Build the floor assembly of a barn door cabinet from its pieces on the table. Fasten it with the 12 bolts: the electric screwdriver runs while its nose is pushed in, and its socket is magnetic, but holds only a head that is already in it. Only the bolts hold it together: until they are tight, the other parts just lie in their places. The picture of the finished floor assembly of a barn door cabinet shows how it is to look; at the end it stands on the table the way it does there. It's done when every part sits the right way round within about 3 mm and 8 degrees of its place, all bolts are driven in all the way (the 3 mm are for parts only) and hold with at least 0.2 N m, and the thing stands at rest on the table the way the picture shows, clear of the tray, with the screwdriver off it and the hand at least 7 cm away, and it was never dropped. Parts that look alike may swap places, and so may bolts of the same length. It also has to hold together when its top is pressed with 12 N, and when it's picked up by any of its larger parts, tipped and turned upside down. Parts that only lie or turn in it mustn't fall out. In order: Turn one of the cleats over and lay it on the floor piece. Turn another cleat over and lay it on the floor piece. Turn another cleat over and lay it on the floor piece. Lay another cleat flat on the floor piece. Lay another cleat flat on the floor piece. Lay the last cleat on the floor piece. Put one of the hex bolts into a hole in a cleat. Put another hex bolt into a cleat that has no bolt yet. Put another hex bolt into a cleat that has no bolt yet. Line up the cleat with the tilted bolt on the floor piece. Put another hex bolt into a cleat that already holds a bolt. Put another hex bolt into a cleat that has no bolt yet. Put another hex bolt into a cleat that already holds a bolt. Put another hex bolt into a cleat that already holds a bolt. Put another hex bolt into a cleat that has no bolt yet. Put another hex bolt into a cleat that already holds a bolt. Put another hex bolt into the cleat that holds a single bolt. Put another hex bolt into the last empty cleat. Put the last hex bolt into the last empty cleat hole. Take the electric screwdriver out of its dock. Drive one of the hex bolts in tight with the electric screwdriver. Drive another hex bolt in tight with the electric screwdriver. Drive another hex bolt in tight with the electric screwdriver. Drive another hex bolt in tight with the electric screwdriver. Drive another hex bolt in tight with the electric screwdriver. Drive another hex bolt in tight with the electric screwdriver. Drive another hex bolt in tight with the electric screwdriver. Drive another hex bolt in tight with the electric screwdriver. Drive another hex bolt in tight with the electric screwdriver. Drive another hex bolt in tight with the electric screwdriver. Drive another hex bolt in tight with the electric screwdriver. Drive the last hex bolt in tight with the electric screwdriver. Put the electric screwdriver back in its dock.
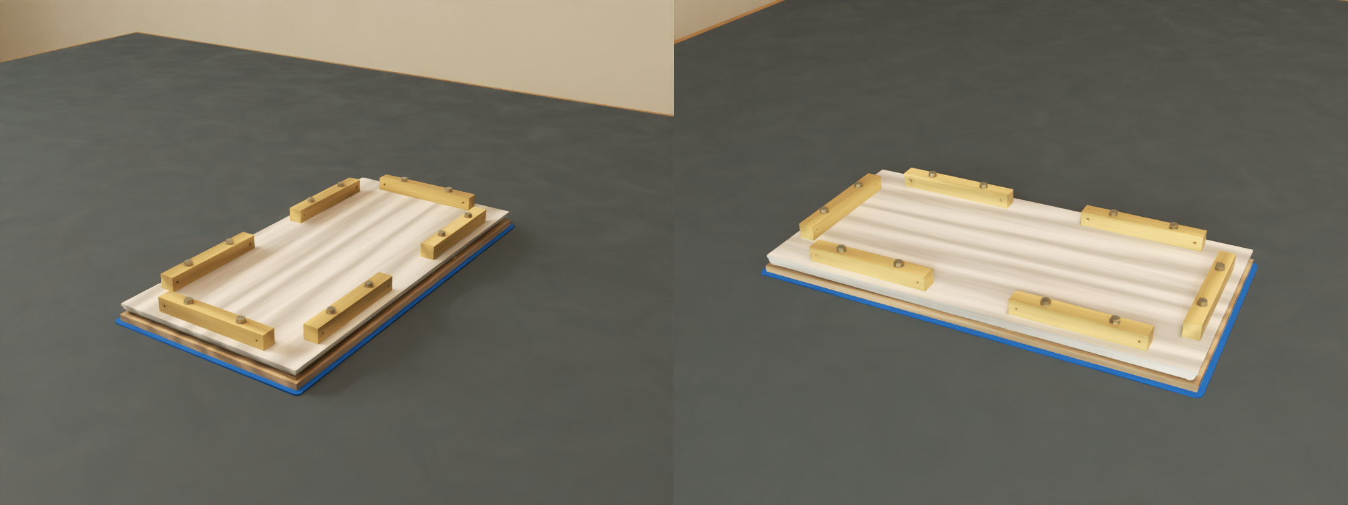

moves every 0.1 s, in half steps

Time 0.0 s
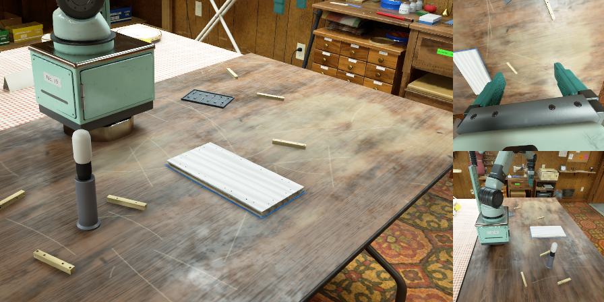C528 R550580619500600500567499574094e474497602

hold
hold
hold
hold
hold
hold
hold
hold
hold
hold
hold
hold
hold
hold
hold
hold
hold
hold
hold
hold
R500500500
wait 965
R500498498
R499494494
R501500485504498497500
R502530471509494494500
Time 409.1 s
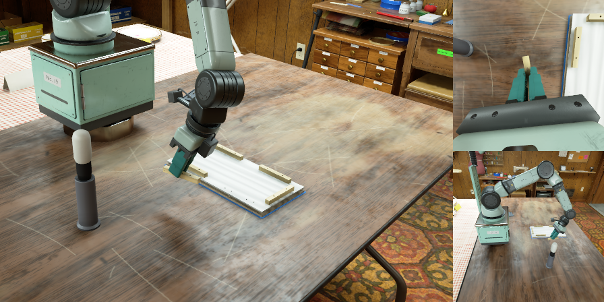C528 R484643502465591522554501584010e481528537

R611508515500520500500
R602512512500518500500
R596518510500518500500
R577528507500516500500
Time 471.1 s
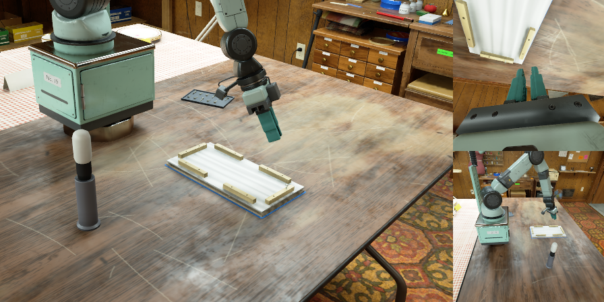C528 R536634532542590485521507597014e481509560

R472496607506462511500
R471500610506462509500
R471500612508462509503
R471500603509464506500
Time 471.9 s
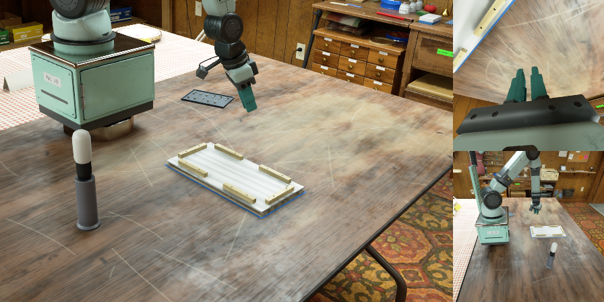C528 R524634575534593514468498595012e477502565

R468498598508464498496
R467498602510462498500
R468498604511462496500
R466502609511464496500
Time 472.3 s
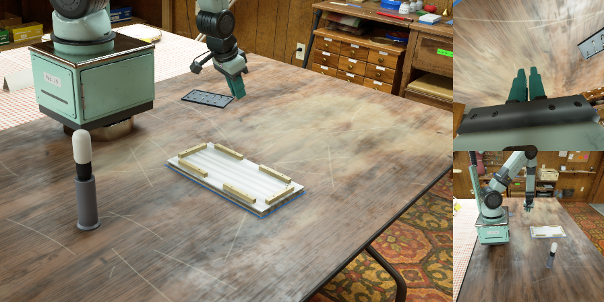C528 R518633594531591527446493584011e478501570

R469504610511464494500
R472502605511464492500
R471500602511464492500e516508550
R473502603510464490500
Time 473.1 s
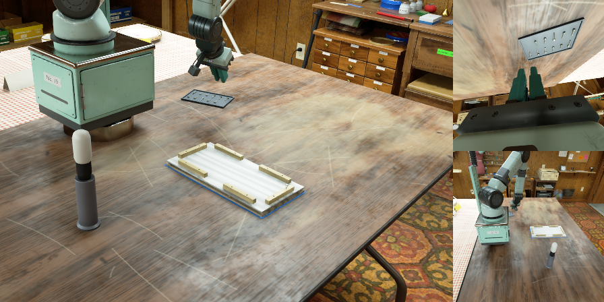C528 R506638639522580556410495543011e487509592

R482562565511472486500
R486570542510478488500
R490566520506486491500
R495554507503492495500
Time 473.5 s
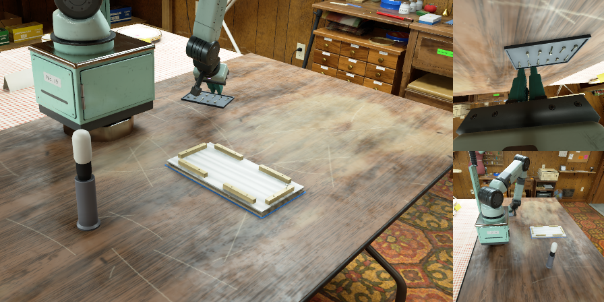C528 R503652647520575564405500530011e497525599

R496540503e517542515
R500522500
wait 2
R500500500
hold
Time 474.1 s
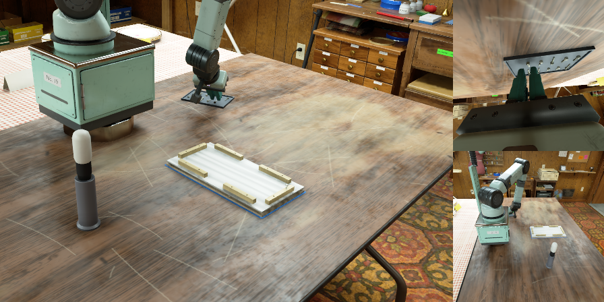C528 R503656647519575564404500529011e499531601

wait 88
R500502500
R498510502
R496514503500502498500
R496514503
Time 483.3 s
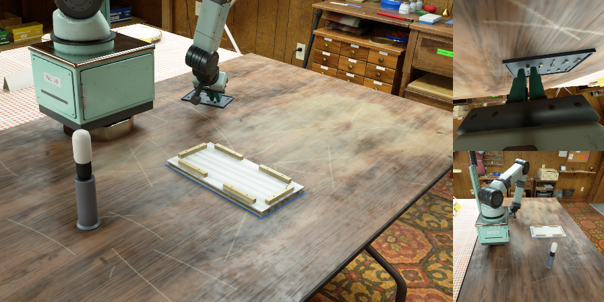C528 R503657647519575564404500529011e500533602

R498510502
R502506500
hold
hold
R500502500500500500489
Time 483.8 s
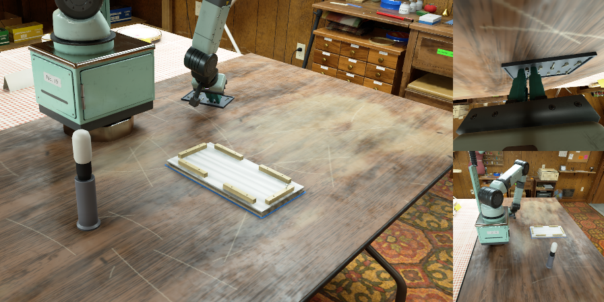C528 R502659648520574564405500530011e500534603

hold
hold
R502502500
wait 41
R500492500
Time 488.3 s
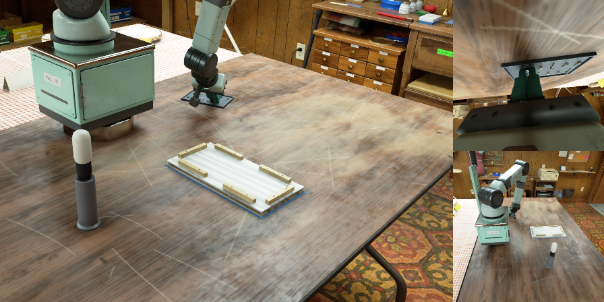C528 R502659648520574564405500530006e500534603

R500472498
R499448494494502501500
R502428487486506503500
R505420475478510502500
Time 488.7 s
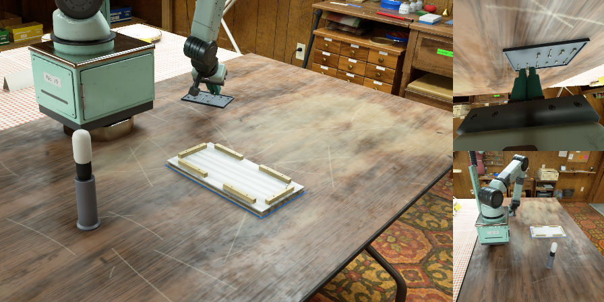C528 R502649646521577560405501532006e495523602

R509418451470512504500
R515434430467512507500
R525456411465514507500
R530480396465514509500
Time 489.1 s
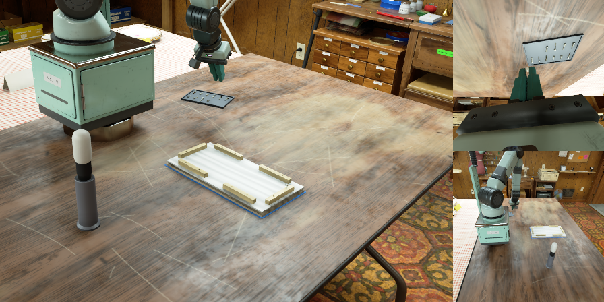C528 R505636633523589540408506539006e481503599

R531494388465516511500
R535502387465516511500
R539506386466514513500
R538508384466514515500
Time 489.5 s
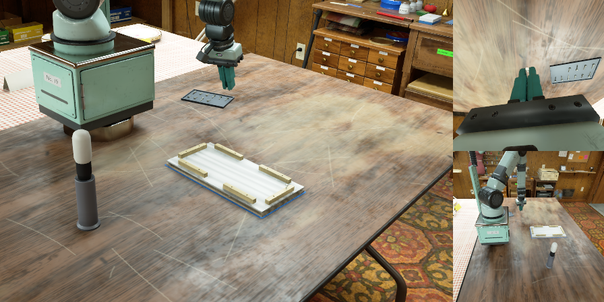C528 R512635610518597515412509547006e479501590

R536510383469514516500
R532512384469514518500
R531512386471514520500
R531514386471514520500
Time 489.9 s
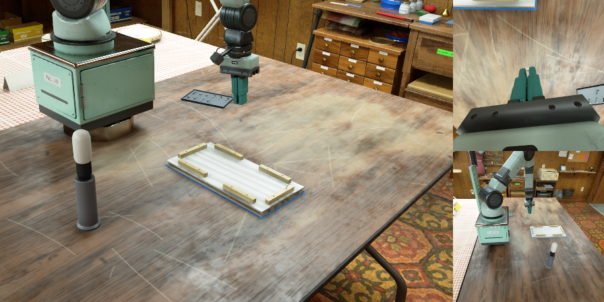C528 R519637586506600492416509554006e483505578

R532518392472514522500
R532518394472514524500
R532514392474514525500
R533510389474512525500
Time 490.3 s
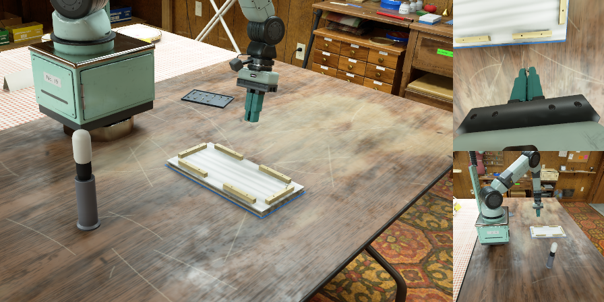C528 R525640567490596476420506560006e490516572

R534512393475512527500
R533516398477512527500
R526522405479512527500
R522528414480510524500
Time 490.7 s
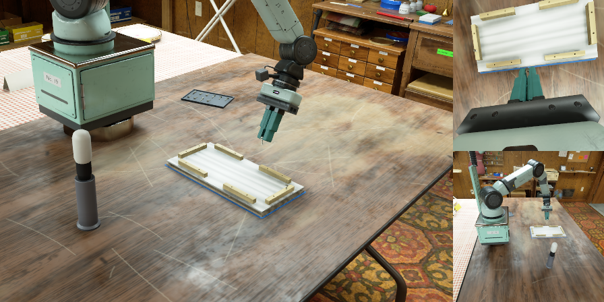C528 R532643545469587463425501566006e498532567

R517532433485506517500
R513534455492504510500
R508534478
R505526493
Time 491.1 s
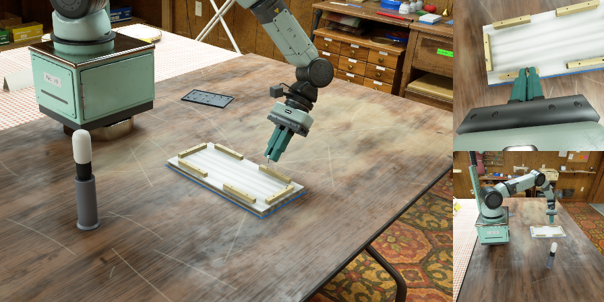C528 R535650533457580457428499570006e502547565

R502512500
hold
hold
R500500500
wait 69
R500502500
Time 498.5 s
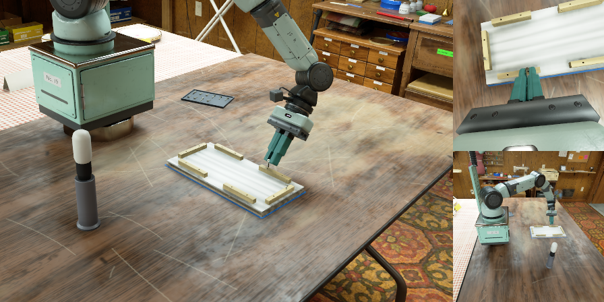C528 R536652532458580457428499570006e502548565

R500504500500500502500
R498504500
R498506500
hold
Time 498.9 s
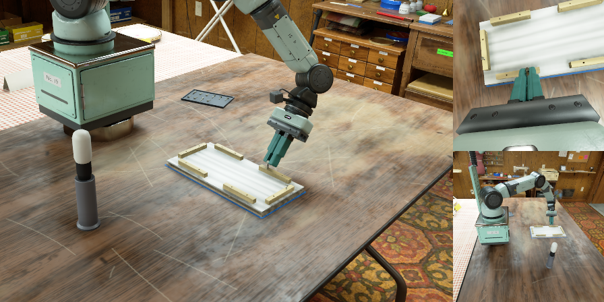C528 R535653532457580457428498570006e503549565

R502504500
hold
hold
hold
R500502500
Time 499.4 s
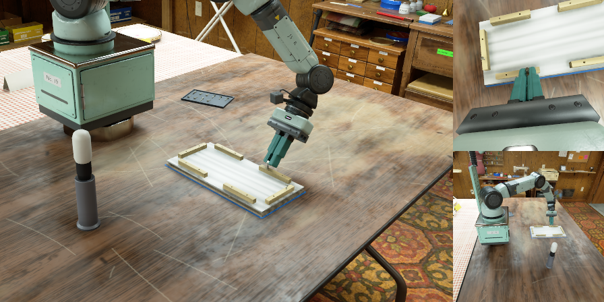C528 R535653532457579457428498570006e503550565

R500504500
R500506500
R500506500
R502506500500500500514
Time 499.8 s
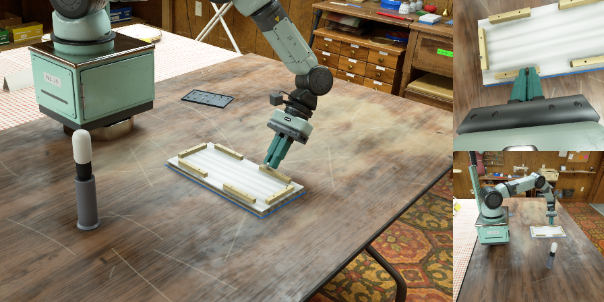C528 R535655532457580457428498570006e503551565

R500506500500500500508
hold
hold
hold
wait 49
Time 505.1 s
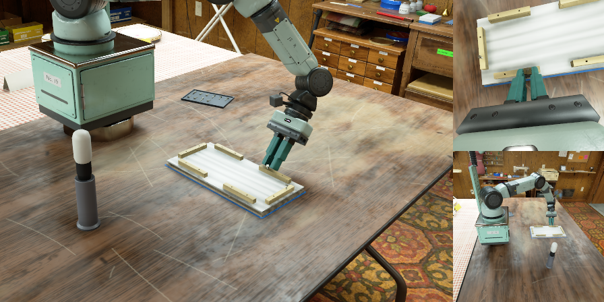C528 R535655532457580457428498570014e503551565

R500486500
R498466500
R496444511504500497500e484444493
R493432528509498494500
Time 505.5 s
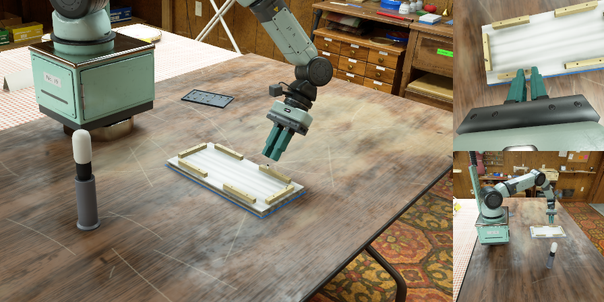C528 R535647534458581459428498569014e502545565

R486432554516496491500
R475444582524496489500
R471462603528496486500
R471482612530496486500
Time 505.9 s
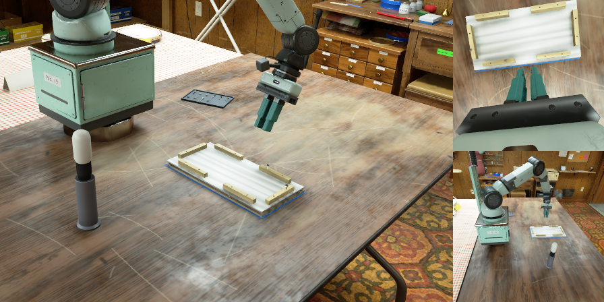C528 R531637548466589469426494567014e494526565

R470494618529496484500
R468498614529496484500
R466496619531494484500
R468494616531494484503
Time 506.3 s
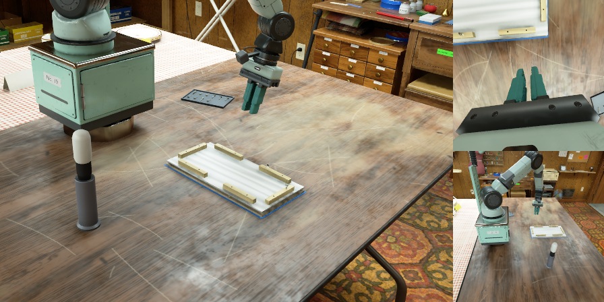C528 R523636575479597490422489561014e488515566

R469494614529494484500
R466498617529496482500
R464500617529494482500
R466500615529494482503
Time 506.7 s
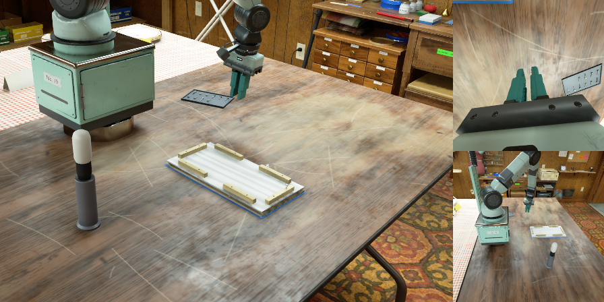C528 R516635599491599509418487555017e484509568

R467498612527494482503
R468496614527494480494
R466494615529494480500
R465494613529494480500
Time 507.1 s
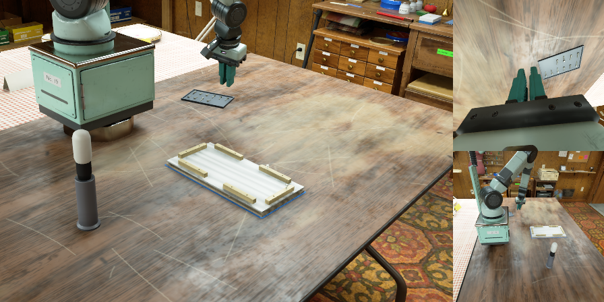C528 R509635623504596528414489549011e483506574

R463496613527494480500
R461498614526494478500
R461508612526496478500
R464520605526496478500
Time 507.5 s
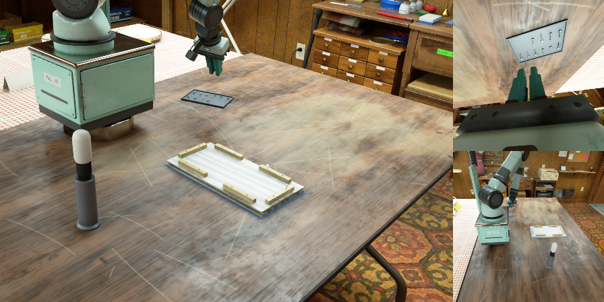C528 R501635646517587546411494544011e484506590

R470542594524496479500
R474564576524496479500
R484574552521496484500
R489572529514498487500
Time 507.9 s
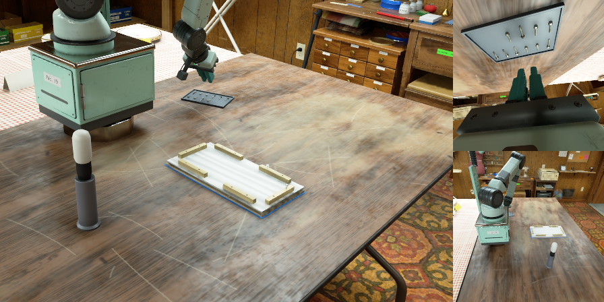C528 R496648660526576559409499541011e493522607

R496560511509498492500
R499544504
R502526500
hold
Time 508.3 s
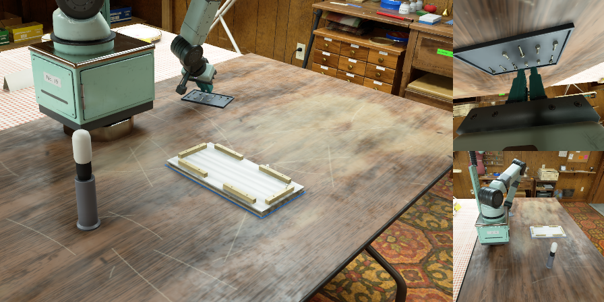C528 R495656661527574561409500540011e499534609

R500502500
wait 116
R500502500
R502508502
R503512504
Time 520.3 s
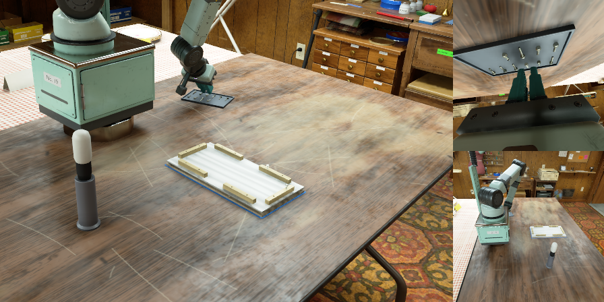C528 R496656661527574561409500540011e499535609

R500512502
R498508500
hold
R500502500
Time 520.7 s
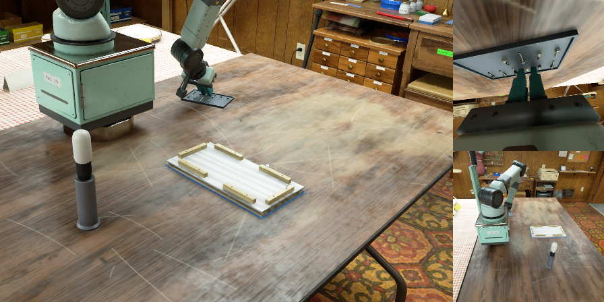C528 R496658662527574561409500540011e500537610

R500500500500500500489
R500500500
hold
hold
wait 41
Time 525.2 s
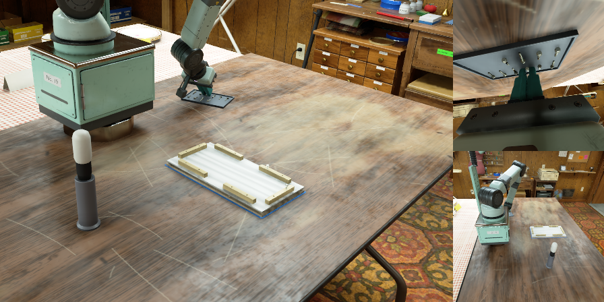C528 R496658662527574561409500540006e500537610

R500496500
R502480498498500500500
R501460496496500503500
R502438491491502506500
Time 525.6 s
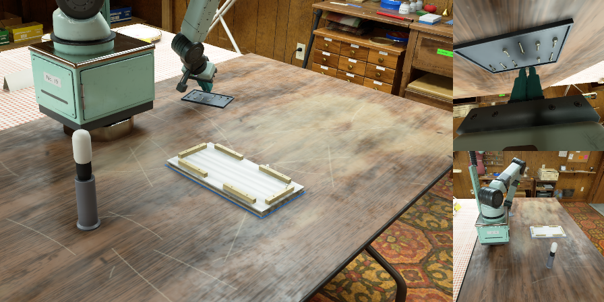C528 R496653661526575560409499540006e498532609

R504424481486502513500
R506422460479504518500
R510432437474504523500
R514450416472506524500
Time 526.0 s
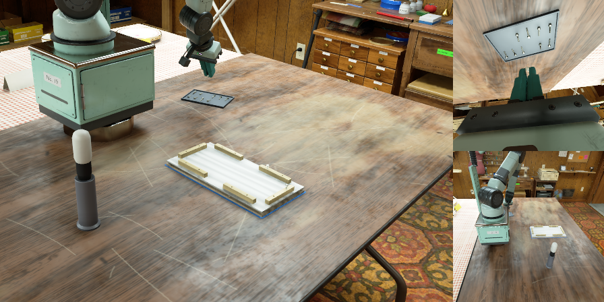C528 R497638652517587547410494544006e487511602

R518472403470506524500
R518492395471506526500
R517502391471506526500
R520506394470506524500
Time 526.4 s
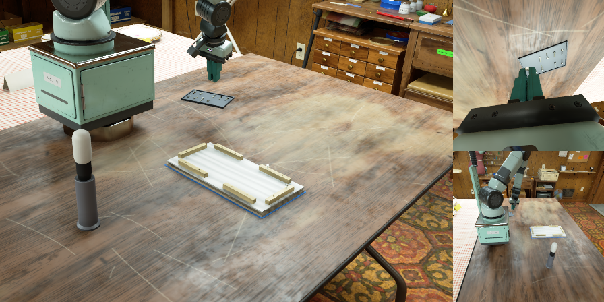C528 R501636630502596528414488550006e483505587

R521506400470504522500
R523508398468506523500
R523510398468506523500
R523512398467506521500
